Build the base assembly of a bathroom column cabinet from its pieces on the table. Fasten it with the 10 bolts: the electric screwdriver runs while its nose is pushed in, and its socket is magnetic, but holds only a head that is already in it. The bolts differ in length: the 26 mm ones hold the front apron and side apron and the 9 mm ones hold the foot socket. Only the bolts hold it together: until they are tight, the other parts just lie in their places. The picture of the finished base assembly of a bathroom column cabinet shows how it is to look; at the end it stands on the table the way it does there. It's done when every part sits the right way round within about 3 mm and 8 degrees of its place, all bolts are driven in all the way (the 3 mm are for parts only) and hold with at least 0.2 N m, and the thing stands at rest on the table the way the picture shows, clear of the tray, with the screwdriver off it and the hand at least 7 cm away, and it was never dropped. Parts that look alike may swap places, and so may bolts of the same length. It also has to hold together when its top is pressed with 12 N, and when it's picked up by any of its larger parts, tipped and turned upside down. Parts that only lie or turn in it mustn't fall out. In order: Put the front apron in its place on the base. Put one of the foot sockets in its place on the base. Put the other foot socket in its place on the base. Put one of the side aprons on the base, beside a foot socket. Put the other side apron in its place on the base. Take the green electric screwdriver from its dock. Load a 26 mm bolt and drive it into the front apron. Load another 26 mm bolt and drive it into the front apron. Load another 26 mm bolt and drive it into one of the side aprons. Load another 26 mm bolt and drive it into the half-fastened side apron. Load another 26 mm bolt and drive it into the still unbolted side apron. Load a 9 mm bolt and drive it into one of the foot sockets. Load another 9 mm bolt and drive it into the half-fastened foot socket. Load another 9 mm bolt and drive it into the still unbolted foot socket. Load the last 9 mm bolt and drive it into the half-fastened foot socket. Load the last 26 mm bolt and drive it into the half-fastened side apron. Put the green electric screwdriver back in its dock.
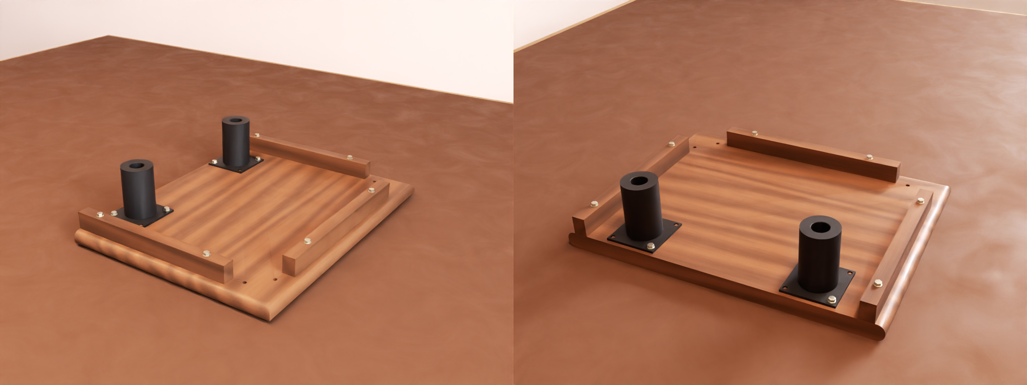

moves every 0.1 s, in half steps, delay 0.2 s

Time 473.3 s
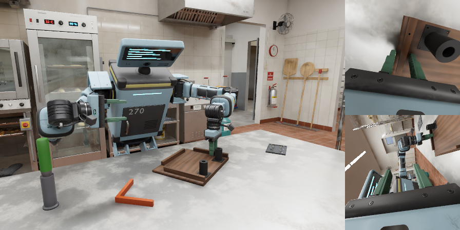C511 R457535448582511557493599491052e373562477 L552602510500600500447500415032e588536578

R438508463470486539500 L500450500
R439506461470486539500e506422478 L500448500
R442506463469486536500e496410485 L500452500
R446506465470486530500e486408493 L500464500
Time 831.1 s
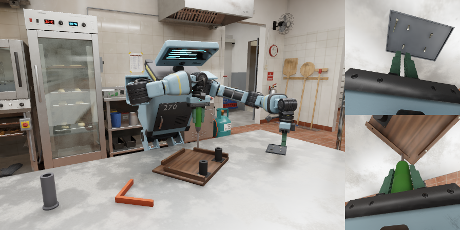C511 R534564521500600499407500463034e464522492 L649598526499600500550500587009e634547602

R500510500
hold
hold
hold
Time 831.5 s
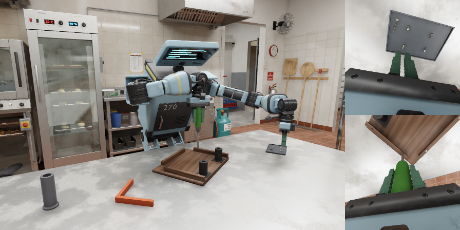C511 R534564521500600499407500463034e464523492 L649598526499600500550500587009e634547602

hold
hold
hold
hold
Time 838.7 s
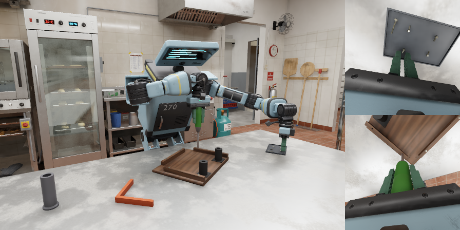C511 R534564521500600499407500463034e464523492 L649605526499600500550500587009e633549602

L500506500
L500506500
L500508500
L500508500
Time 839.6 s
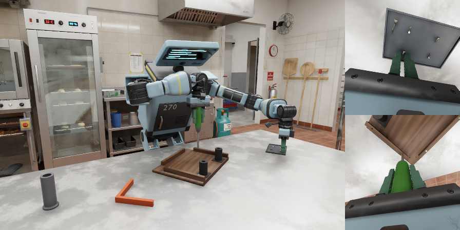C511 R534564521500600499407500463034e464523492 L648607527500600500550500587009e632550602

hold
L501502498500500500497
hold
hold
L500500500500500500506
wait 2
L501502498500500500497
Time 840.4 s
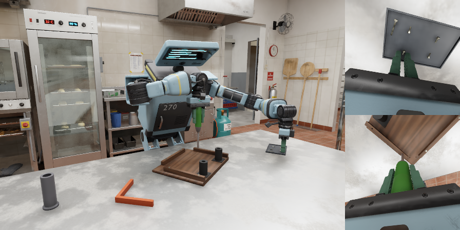C511 R534564521500600499407500463034e464523492 L648606526500600500550500587007e632550602

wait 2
L500500500
hold
L500500500500500500506
hold
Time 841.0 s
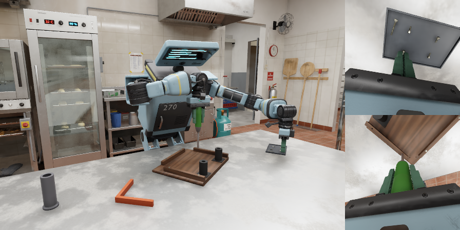C511 R534564521500600499407500463034e464523492 L648606526500600500550500587002e632550602

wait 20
R498508499502498501500
R498504499502496501500 L501494498
R497484501500496500500 L500484500
R498442499e498446504 L497472501
R500422500e499430506 L492462503503496504500
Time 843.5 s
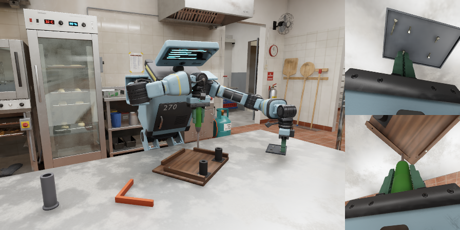C511 R534564521501600499407500462034e464523492 L649606526500600500550500587002e632550602

R505440503501500498500 L479454503503490508500e504486497
R513472500504500493500e497488501 L460458505506482514500
R524476496506500483500 L441460507509474522500e502502496
R538470494510500471500e484504497 L424460505508468529500
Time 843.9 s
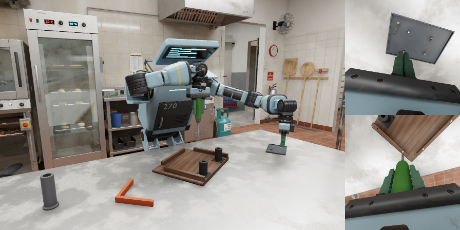C511 R534552521501600499408501461034e464513493 L646598527497600501547501588002e633547602

R550480493514500462500 L412476512511464532500
R564472491514500453500 L408466506507460535500
R568482493517500452500e486554493 L404476509508460537500
R568482493516500454500 L405470507504460538500
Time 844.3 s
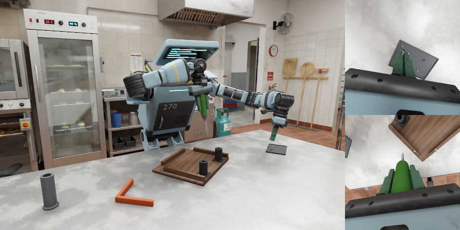C511 R542547520521598506410522462034e461515493 L631589528477597504525502597002e633547602

R563492495513500460500 L406470505499458538500
R555496498510500465500 L410470503499460535500
R544506501508500475500 L414476503498466532500
R531510504504500487500 L424482501498472528500e502520532
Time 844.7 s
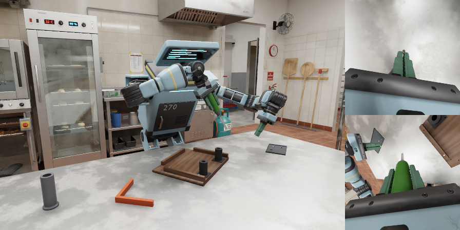C511 R557544519551584517423554466034e459525492 L610584530452588496494502600002e633553607

R520512505 L439488497499478520500
R509508504501500498500 L455492496498486513500
L471496495
L487500496
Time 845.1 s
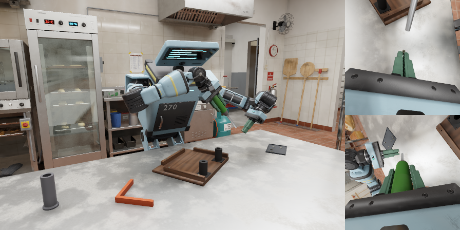C511 R564546519561577520430564468034e461531492 L594579530439577483472499596002e633558613

hold
L500500500
hold
hold
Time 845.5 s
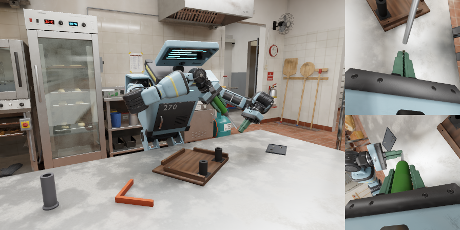C511 R564547519561577520430564469034e461532492 L590579529437575481470499595002e633559613

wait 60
L498500499
hold
L496498498
L493494496
L491492496
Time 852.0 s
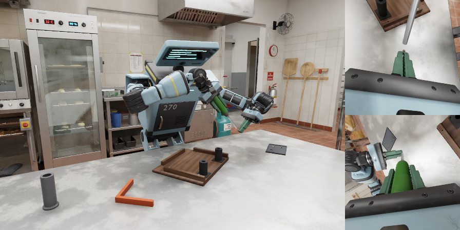C511 R564547519561577520430564469034e461532492 L590579529437575481470499595002e633559613

L491494496
L495494497
L496496498
L496498498
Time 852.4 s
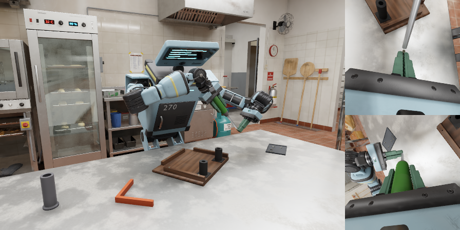C511 R564547519561577520430564469034e461532492 L588577528437575481470499595002e632559612

hold
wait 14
L500498500
L498496499
L498496499
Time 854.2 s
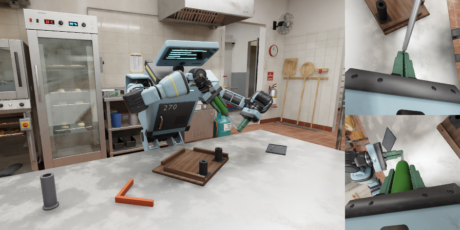C511 R564547519561577520430564469034e461532492 L588577528437575481470499595002e632559611

L496496498
L496494498
hold
L496494500
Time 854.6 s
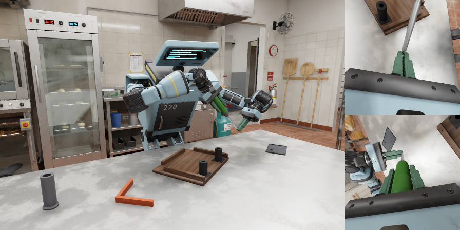C511 R564547519561577520430564469034e461532492 L587576527437575481470499595002e632559611

L494492499
hold
L493492496
L493492496
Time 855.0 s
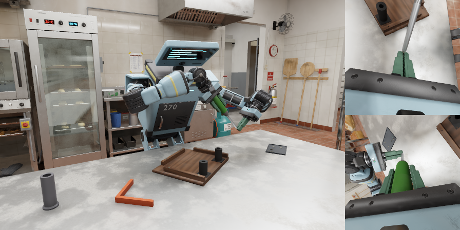C511 R564546519561577520430564469034e461531492 L587576527438576481470499595002e632558610

L492490498499500502506
L492490498
L492490498
R504504502 L493490496
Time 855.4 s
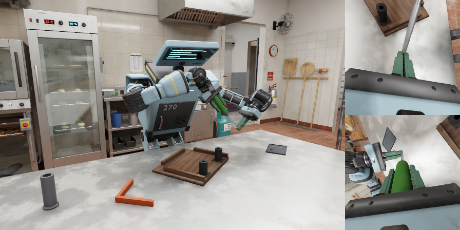C511 R564546519561577520429564469033e460531492 L586575527438576481470499595002e632558609

L493490496
L491490496
L491490496
R499498502 L500500500499500502500
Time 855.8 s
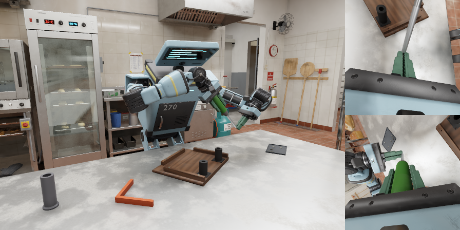C511 R564546519560577519429563468033e460531492 L586574527438576482470499595003e632558609

R501498503501500498500 L500500500
L498498499498500504490
R504500500 L498498499
L497498501499500502500
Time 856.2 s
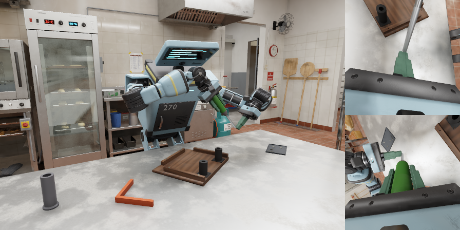C511 R563546519560578520429563468034e460531492 L586574527438576482470499595000e632558609

L496498500
hold
hold
hold
hold
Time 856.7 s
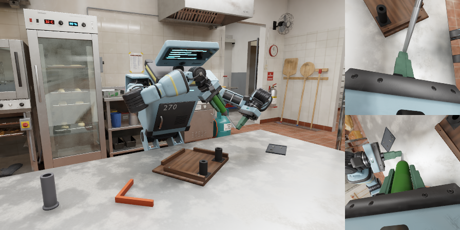C511 R563546519559578520429562468034e461531492 L586574527438576481470499595000e632558609

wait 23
L496500498499500502514
L496500498499500502510
hold
L497498501499500502500
hold
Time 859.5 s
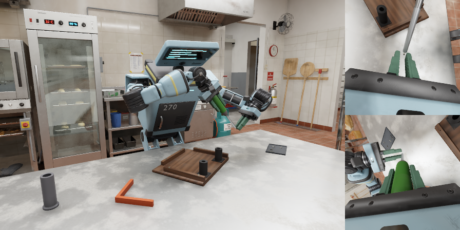C511 R563546519560578520429563468034e461531492 L586574526438576481470499595013e632558609

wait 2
L500498500
L504498502499500502505
L510492503
L515486505500500500497
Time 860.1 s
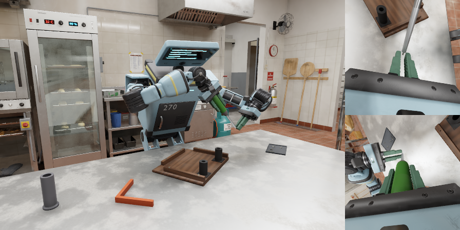C511 R563546519560578520429563468034e460531492 L586574527437576481470499595010e632558609

L517482506
L515482505
L513486504
L510492503
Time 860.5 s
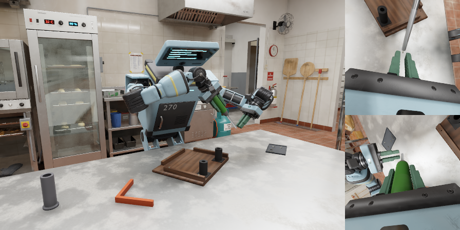C511 R564546519560577520429563468034e461531492 L589571528437575481470499595012e633557610

hold
hold
L500500500
hold
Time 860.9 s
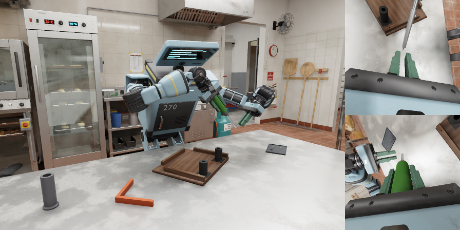C511 R564546519560577520429563468034e461531492 L591569528437575481470499595012e633556610

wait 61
R497498496499500502500 L505500503501502498500
R493498488496500507500 L515504505500506496500
R488500474494500517500 L529512510501512489500
R480500459491502527500 L548520515503520481500
R473500447487502536500 L566526519502526477503
R466500437485502544500 L581532526503530470500
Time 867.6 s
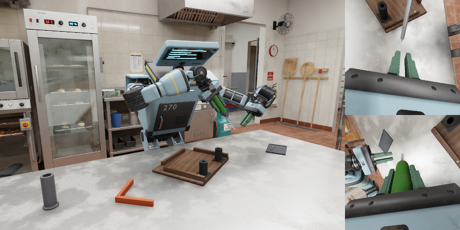C511 R562546516555582518425558467034e461529492 L594571529439578484475500597012e634555610

R464500431484502546500 L586536529502534468500
R464502431484500546500 L587536527501536467500e511472505
R465506439485500539500 L587536527499536466503e515464514
R472514453490502531500 L589536528497536465497
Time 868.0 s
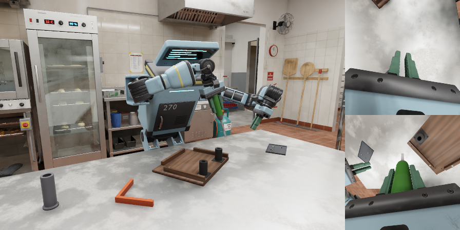C511 R555546503527596508411528463034e468519493 L610577534455589498497501600012e635551610

R483526467492502521500 L588536525494536466500
R494540481494500513500 L587534522491536469497
R497544492 L581534522490532471500
R499540497 L565536518492526476500
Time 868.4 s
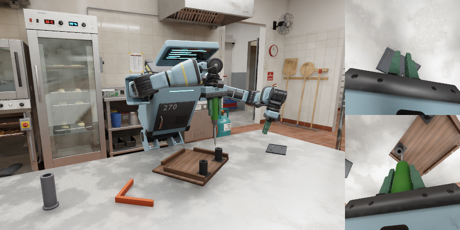C511 R550550492504600500407504463034e473515495 L630585540479598504525501597012e638546613

R498532499e496512498 L548536512495520482500
R500524500 L530536508497512488500
R500514500 L515530505
L505526503499502497500
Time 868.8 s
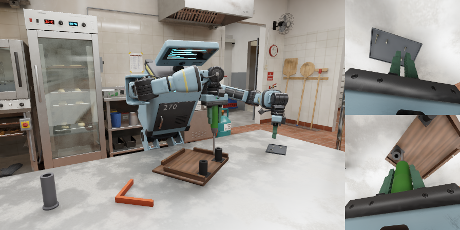C511 R549559491501600499407501463034e473519495 L644593544497600501544500590010e639545620

R499496502500500500500 L503512499
hold
hold
hold
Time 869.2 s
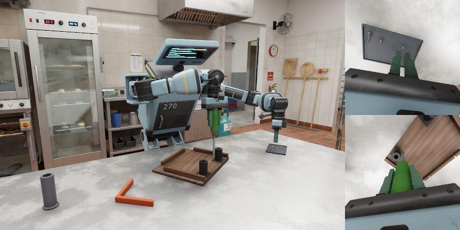C511 R549561491501600499407501463034e473520495 L646599544500600501546500589010e638546621

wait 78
R500500500
R500502500
R498506499
R498508499
R497510501
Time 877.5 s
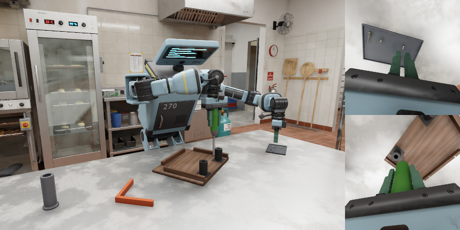C511 R549561491501600499407501463034e473520495 L646599544500600500546500589010e638546621

R497510501
R498508499
hold
hold
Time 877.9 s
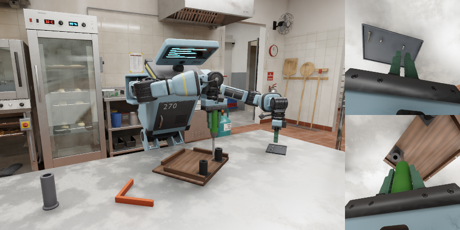C511 R549564491501600499407501462034e472521495 L646599544500600500546500589010e638546621

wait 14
R500500500
R499502502
R497502501
R498502499
